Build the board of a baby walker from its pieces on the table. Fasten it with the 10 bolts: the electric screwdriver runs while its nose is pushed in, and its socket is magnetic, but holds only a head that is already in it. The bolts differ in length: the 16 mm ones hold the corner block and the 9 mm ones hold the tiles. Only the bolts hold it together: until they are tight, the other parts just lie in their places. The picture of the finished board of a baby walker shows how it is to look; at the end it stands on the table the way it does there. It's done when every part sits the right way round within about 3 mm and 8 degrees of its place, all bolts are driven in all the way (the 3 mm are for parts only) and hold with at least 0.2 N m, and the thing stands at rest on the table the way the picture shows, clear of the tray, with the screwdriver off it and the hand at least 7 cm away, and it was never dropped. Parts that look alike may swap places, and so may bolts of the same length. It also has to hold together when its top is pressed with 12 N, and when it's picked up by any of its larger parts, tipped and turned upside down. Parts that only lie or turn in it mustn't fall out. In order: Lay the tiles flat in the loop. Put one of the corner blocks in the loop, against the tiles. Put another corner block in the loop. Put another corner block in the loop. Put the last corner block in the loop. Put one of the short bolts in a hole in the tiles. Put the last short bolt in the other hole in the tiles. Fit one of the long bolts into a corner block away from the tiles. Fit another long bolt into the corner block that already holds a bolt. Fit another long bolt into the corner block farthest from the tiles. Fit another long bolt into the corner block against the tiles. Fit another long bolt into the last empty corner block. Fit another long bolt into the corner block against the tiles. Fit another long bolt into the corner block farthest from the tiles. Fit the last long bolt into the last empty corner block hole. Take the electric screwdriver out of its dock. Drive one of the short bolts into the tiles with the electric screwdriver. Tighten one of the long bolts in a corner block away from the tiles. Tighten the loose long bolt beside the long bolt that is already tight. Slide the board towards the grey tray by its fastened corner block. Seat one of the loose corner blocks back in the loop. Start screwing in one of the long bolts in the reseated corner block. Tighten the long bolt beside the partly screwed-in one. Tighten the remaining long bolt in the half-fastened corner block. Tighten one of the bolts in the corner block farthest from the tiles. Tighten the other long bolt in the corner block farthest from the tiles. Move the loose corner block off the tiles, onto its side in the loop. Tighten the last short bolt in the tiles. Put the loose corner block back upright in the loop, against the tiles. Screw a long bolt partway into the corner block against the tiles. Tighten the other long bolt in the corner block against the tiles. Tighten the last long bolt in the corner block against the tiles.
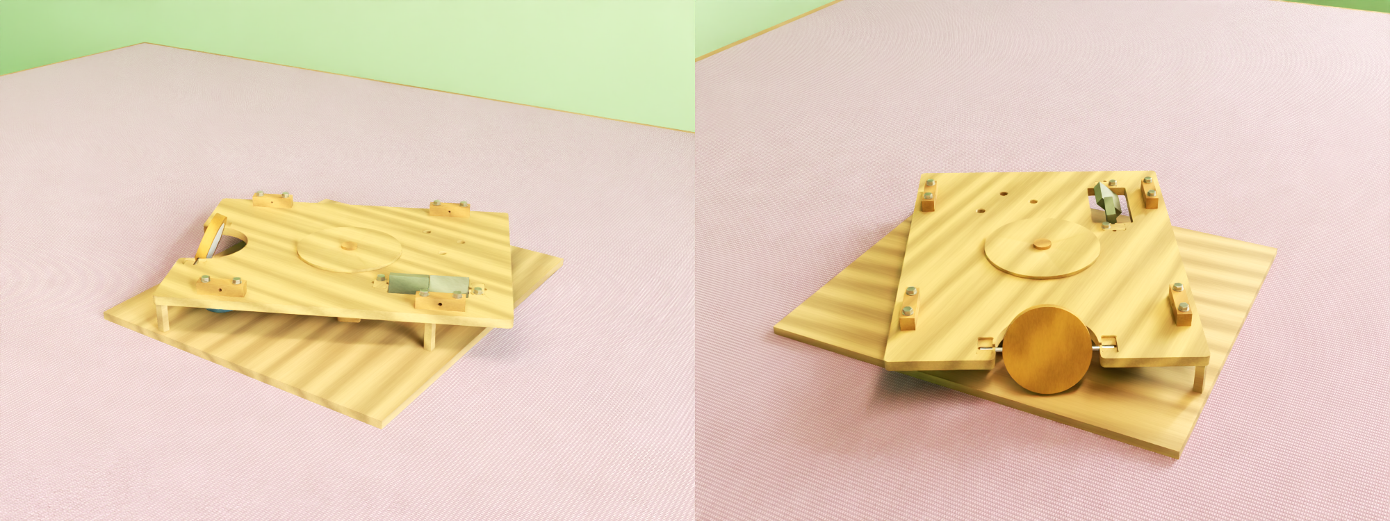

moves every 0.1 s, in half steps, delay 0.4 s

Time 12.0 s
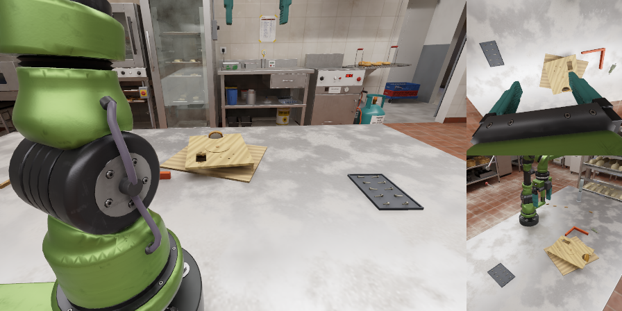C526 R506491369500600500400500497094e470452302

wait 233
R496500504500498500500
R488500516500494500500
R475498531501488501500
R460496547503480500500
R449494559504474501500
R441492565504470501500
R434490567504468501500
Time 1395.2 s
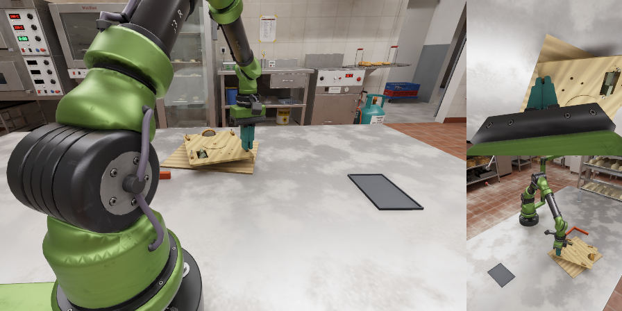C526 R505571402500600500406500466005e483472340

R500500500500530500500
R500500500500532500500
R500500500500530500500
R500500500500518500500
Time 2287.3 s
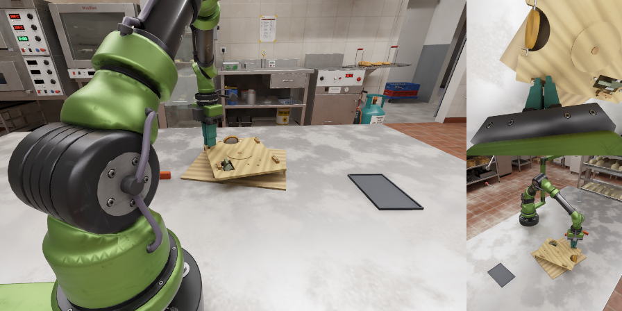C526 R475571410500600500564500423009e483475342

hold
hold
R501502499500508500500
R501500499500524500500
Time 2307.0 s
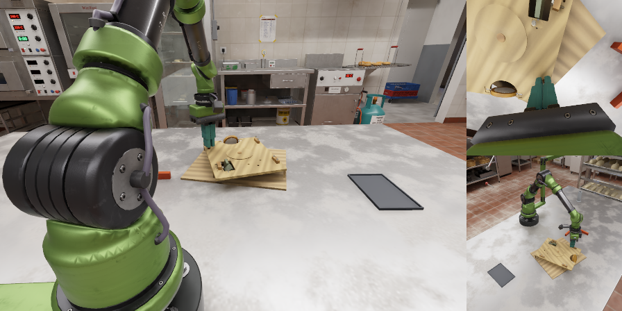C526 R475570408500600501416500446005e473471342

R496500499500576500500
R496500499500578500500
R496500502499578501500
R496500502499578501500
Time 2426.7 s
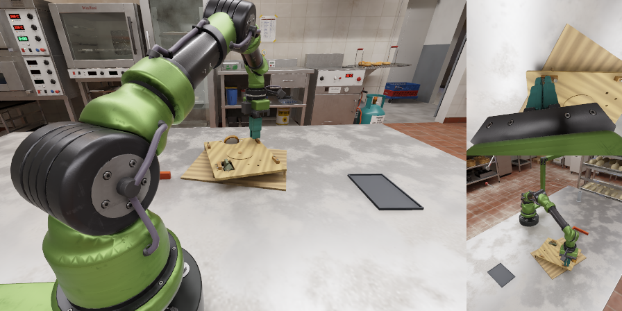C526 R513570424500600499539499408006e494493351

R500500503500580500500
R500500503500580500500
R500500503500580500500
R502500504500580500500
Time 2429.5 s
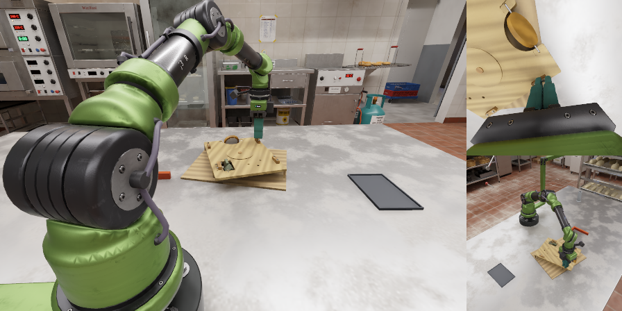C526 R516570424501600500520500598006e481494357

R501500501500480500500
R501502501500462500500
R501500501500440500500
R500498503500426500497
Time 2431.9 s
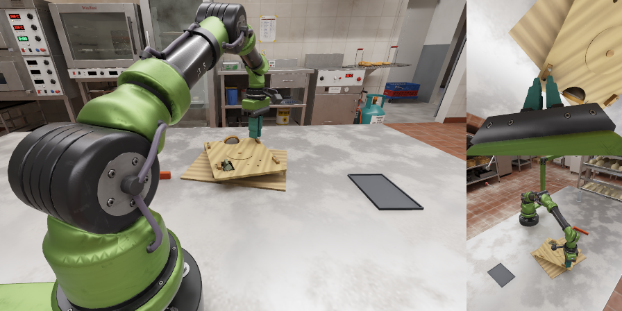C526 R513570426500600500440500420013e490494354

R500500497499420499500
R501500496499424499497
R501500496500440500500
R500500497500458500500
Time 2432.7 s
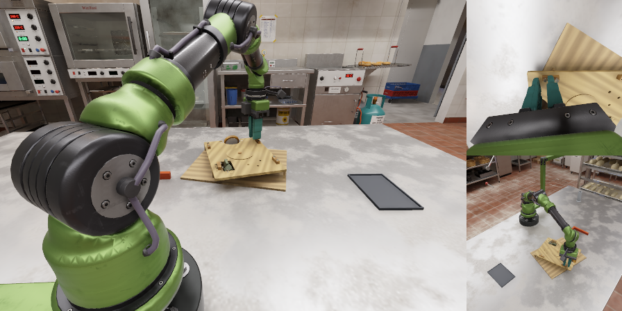C526 R513570424500600500543500410016e494493352

hold
hold
hold
hold
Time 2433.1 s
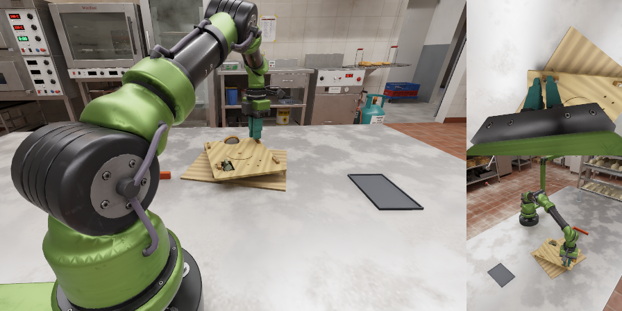C526 R513570424501600500548499413013e494493351

R500500500500500500503
hold
hold
hold
R500500500500500500497
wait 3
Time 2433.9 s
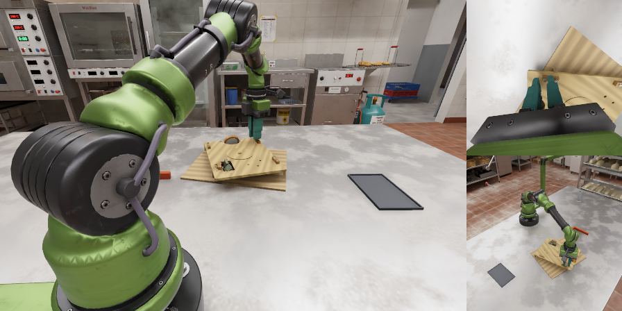C526 R513570424501600500548499412016e494493351

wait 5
R499502499500500500497
hold
hold
R500500500500500500497
hold
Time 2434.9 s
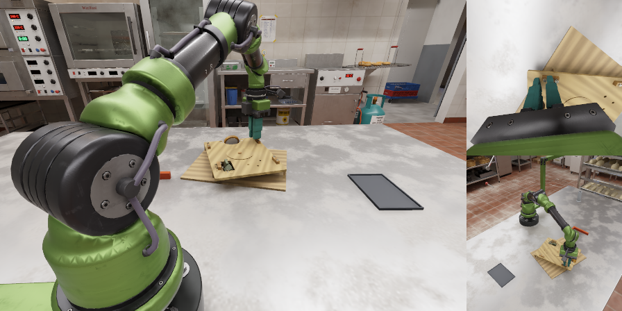C526 R513570424501600500548499412013e494493351

hold
R499500501501500501500
R499500501501512501500
R499500501500528500500
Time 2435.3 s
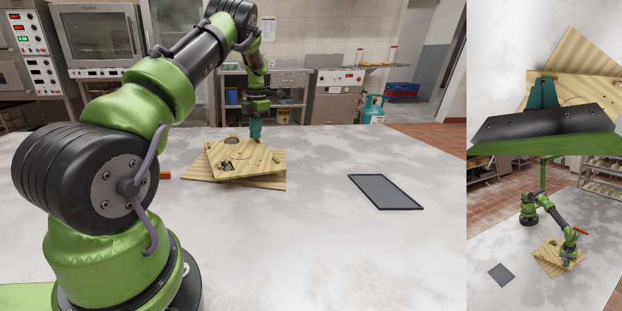C526 R513570424501600499548499412007e494493351

R497500503500548500500
R499500504501568501500
R499500504501578501500
R499500504500580500500
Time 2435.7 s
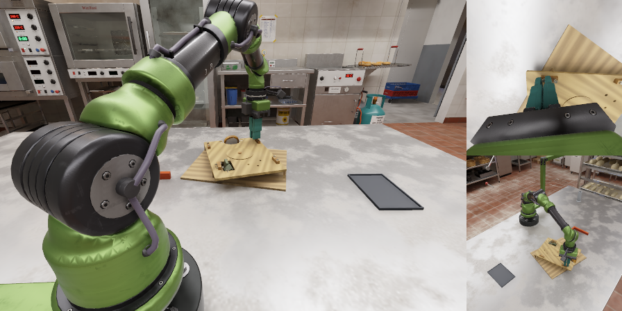C526 R513570424500600500543500410007e494493351

R502500504500580500500
R502500504500580500500
R503500503500580500500
R503498503500580500500
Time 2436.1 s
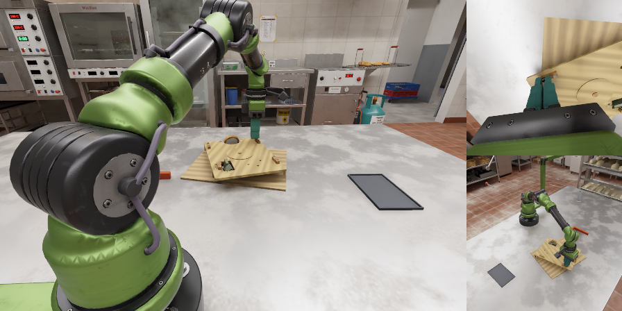C526 R513570425500600500495500400007e493493352

R504498501500580500500
R504498501500580500500
R506498503501580499500
R506500503501580499500
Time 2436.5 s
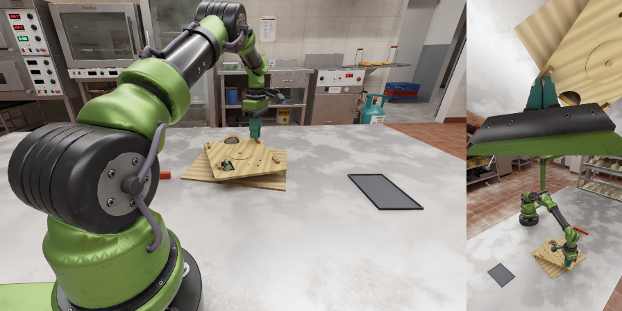C526 R513570425500600500440500420007e490494354

R504500501500580500500
R506500500500580500500
R506500500500580500500
R506500500501580499500
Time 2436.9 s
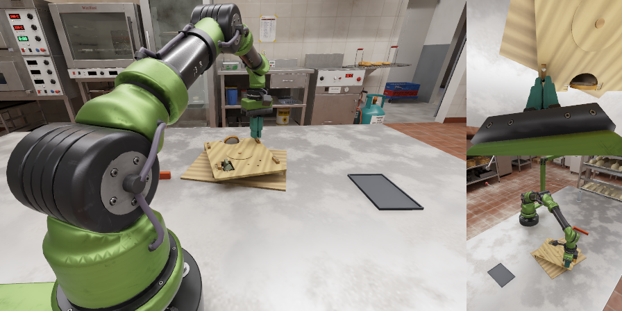C526 R514570426501600500406501467007e488494355

R506500500501580499500
R506500500501578499500
R504500498500578500500
R506500497500580500500
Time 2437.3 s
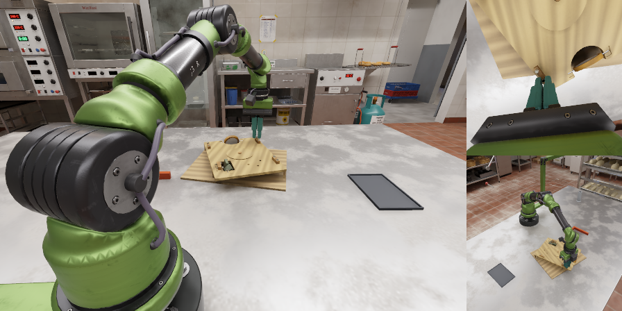C526 R515570426500600500402500518007e487495356

R503500497501580499500
R503500497501580499500e494494497
R501502496501580499500
R501502496500580500500
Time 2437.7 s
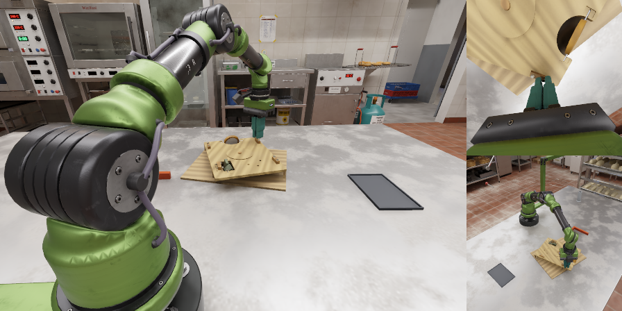C526 R516570425500600500433500575006e485495356

R500502497500568500500
R500502497500552500505
R499502499500532500500
hold
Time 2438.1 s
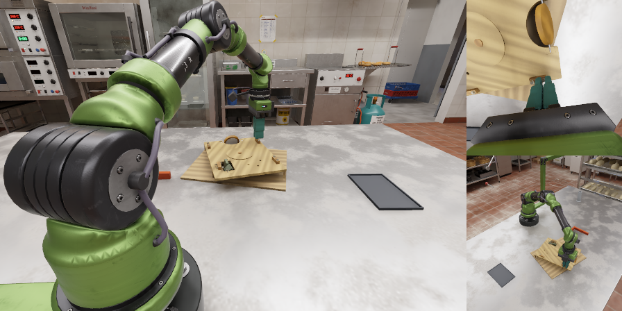C526 R516570425501600500486500599006e483494357

hold
hold
R500500500501488499500
R499500501500472500500
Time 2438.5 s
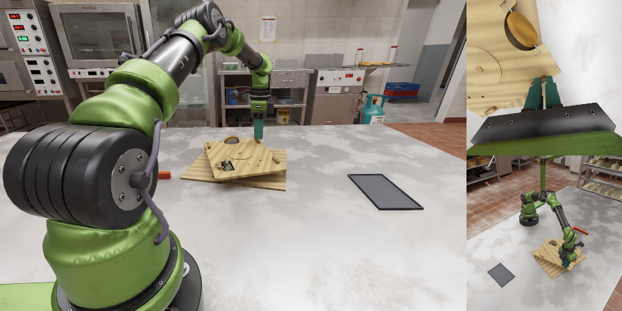C526 R516570424500600500520500598011e481495357

R500498503500450500500
R502498504500432500500
R500498506500422500500
R497500506500420500500
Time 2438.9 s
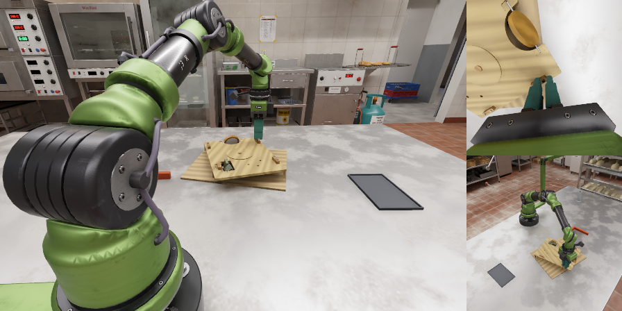C526 R516571424501600500514500599011e481494357

R497500503500420500500
R497498503500420500500
R497500503500420500500
R497500503499420499500
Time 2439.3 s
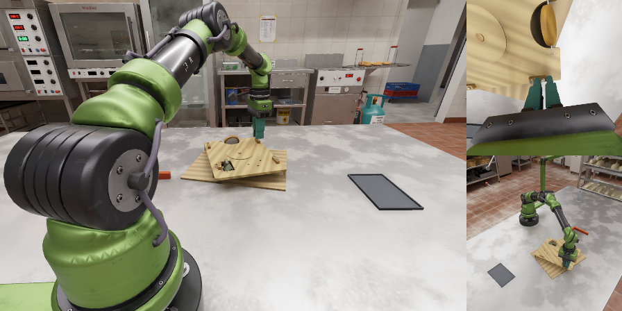C526 R516570425501600500464500593011e483495357

R496500502499420499500
R496500502499420501500
R497500500499420501500
R496502499500420500500
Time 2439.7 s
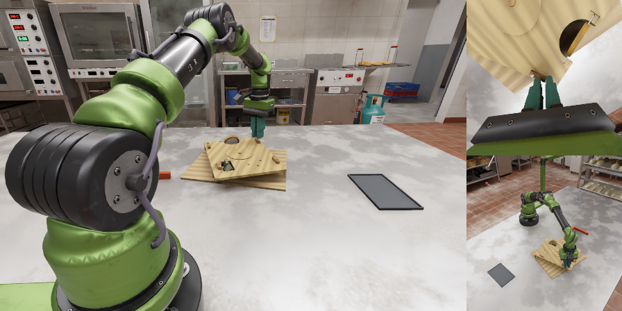C526 R516570426501600501418500558011e486495356

R494500500500420500500
R496500499500420500500
R496500499500420500500
R496500499500420500500
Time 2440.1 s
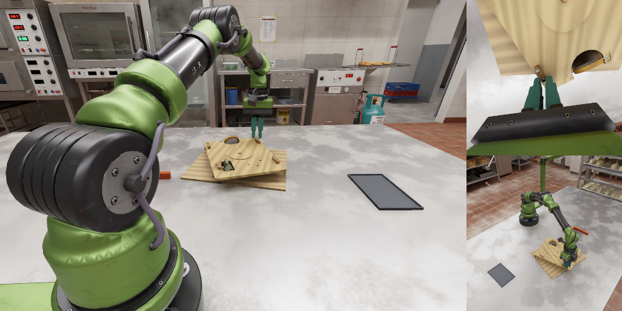C526 R515570426500600500400500502011e488495355

R497500497500422500500
R498500496499420499500
R497500494499420499500
R498500496500420500500
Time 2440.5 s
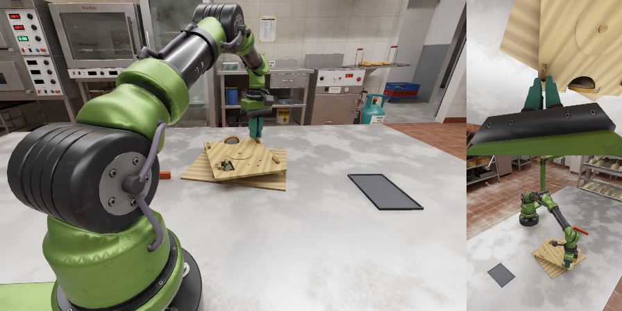C526 R514570426500600500416500446011e489494354

R500498497500420500500
R500500497500420500500
R500500497500420500500
R501500496500420500500
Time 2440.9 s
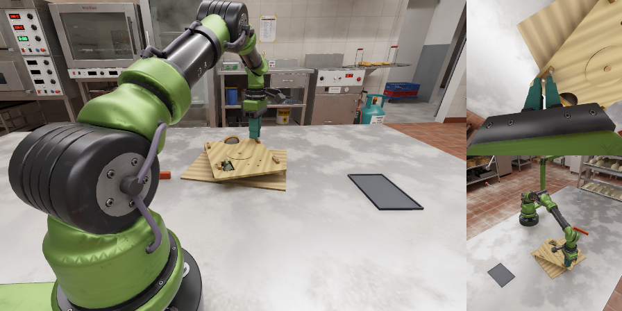C526 R513570425501600500460500409011e491493353

R500500497500432500500
R501500496500450500500
R501500496500470500500
hold
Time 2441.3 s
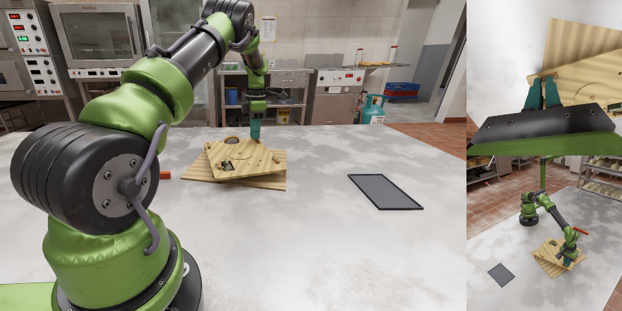C526 R513570424500600500518500402011e493493352

R500500500500498500500
hold
hold
hold
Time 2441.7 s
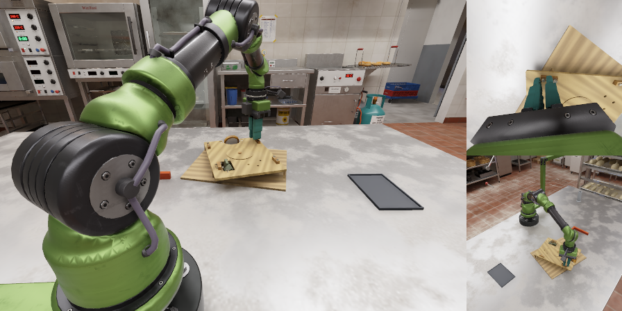C526 R513570424500600500548500412011e495492351

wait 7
R500500500500500500497
hold
hold
hold
R500500500500500500497
hold
hold
R500498500500514500500
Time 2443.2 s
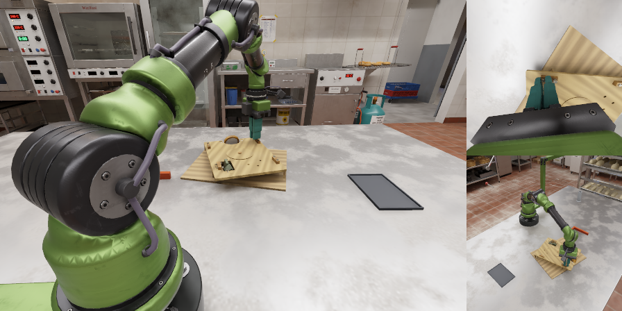C526 R513570424500600500548500412007e495492351

R499498501500532500500
R500500503500554500500
R499500504500570500500
R499500504500578500500
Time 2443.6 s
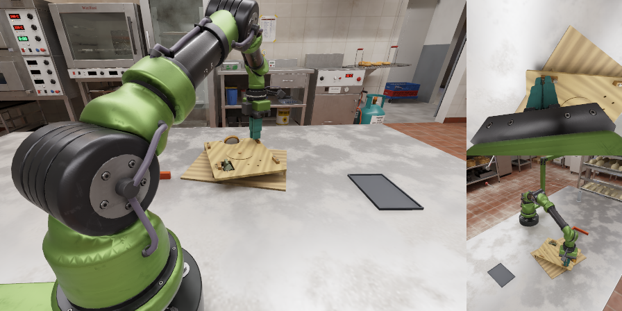C526 R513570424500600500547500412006e495492351

R500500506500580500500
R500500506500580500500
R500500506500580500500
R502500504500580500500
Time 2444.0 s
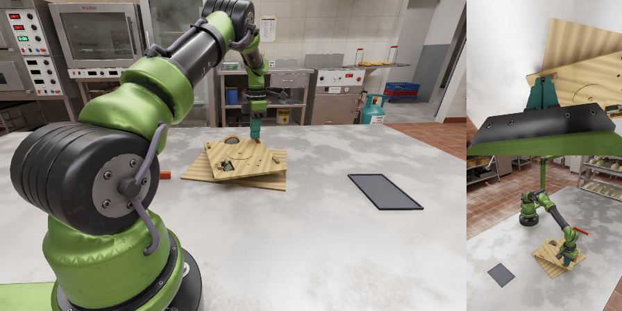C526 R513570424500600500507500400006e493492352

R500500503503580500500
R502500504501580499500
R502502504500580500500
R503502503501580501500
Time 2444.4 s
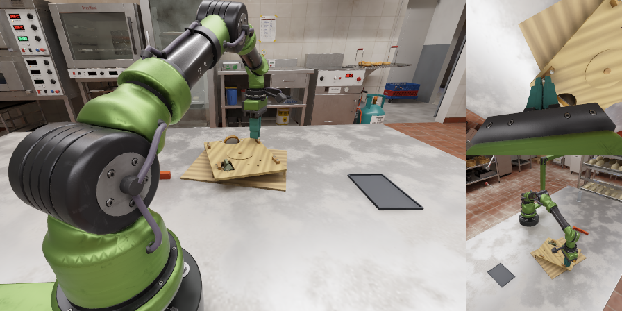C526 R513570425500600499450500414006e491494353

R503502503501580501500
R504502501500580500500
R504502501500580500500
R504502501500580500500
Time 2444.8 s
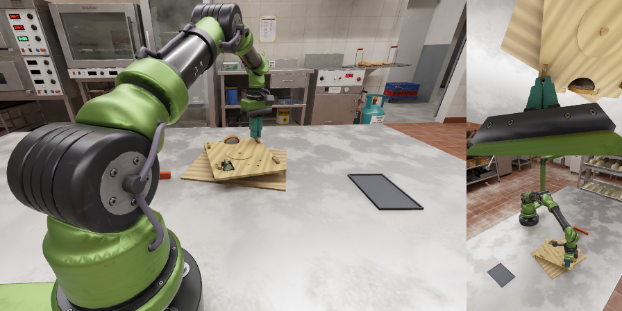C526 R514570426501600500410501456006e489494354

R504500501500580500500
R504500501501580501500
R503500500503580500500
R503500500501578499500
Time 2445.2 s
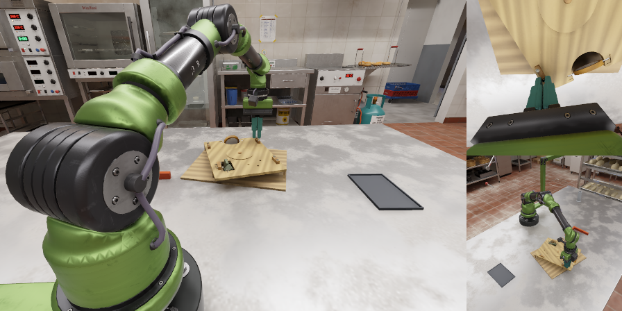C526 R515570426501600500401501514006e487495355

R503502500501578499500
R501502499503580500500
R500500497503580500500
R500500497501580501500e496496499
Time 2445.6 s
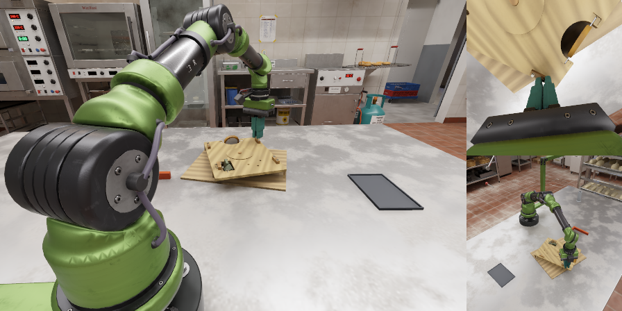C526 R516570426501600500425501567006e485495356

R500502497500578500500
R500502497500566500500
R500502497501548501505
R500502500501528501500
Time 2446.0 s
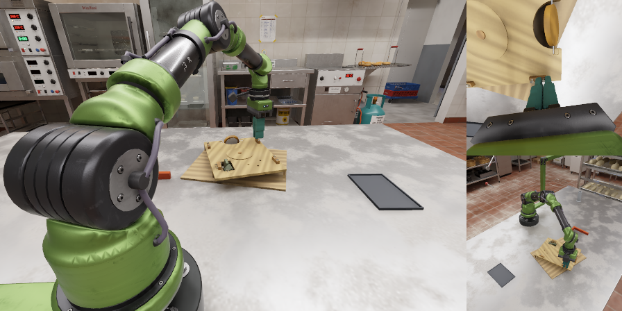C526 R516570425501600500475500597006e483495357

hold
hold
R503500500501496499500
R500498500500484500500
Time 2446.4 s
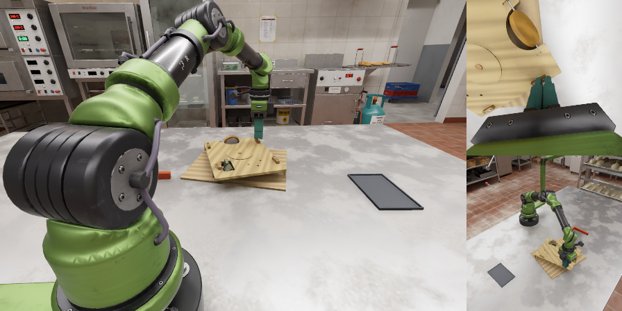C526 R516570424500600500518500598006e481494357

R499498501500468500500
R501500501500448500500
R500500503500430500500
R500498506500422500500
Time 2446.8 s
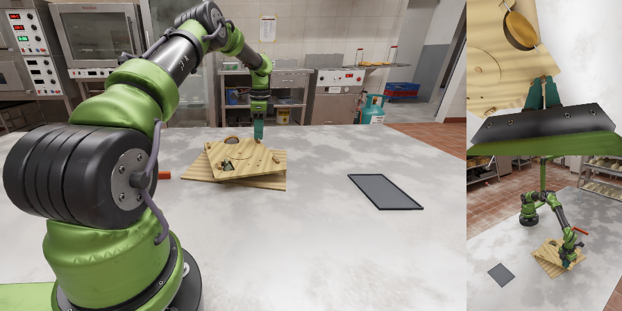C526 R516571424501600500518500598011e481495357

R499500504499420499500
R500500503499420499500
R497500503500420500500
R497500503500420500500
